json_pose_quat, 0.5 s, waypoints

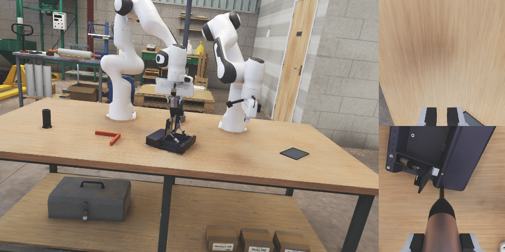R 348 -19 206, 1 0 -100, -2 -100 0, 37. L 501 340 188, 0 0 -100, -100 2 0, 11. Camera 1781 46 527, -95 2 -30, -1 99 10
{"right": {"position": [0.348, -0.019, 0.206], "rotation": [0.000, 1.000, -0.008, 0.003], "gripper": 0.037}, "left": {"position": [0.501, 0.340, 0.188], "rotation": [0.000, -0.701, 0.713, 0.001], "gripper": 0.011}}

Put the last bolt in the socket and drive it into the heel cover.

{"right": {"position": [0.348, -0.020, 0.202], "rotation": [-0.002, 1.000, -0.008, 0.005], "gripper": 0.027}, "left": {"position": [0.501, 0.339, 0.188]}}
